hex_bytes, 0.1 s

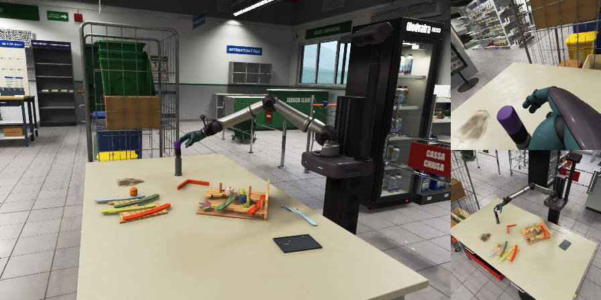R -244 388 1840, -58 60 -55, -67 3 74, 70, tips 15 4 124, 24 89 125, 6 89 126, -10 40 66, -21 39 60. Base. Camera 573, 1 22 98, 100 -3 0

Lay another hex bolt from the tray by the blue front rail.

8008027F6800800800443800800800800800800800800800800800800800800800800800800
